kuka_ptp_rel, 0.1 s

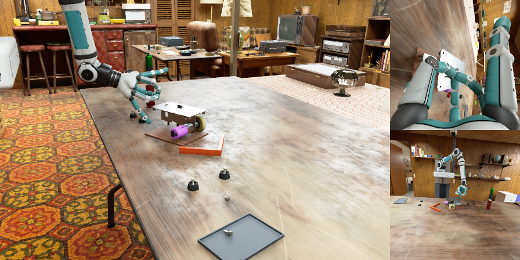R joints -48 59 107 -109 62 -125, 590 278 132, 89 -27 -38, -14 -93 33, 3, tips 0 -10 132, 101 -32 139, 5 5 132, -7 9 133, -100 -33 139. Torso joints 755. Base. Camera 230 -858 437, 38 86 -35, 92 -40 0

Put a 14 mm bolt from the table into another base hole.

PTP_REL {A1 0.11, A2 0.14, A3 -0.20, A4 -0.09, A5 -0.04, A6 -0.05}
GRIP(0.0)
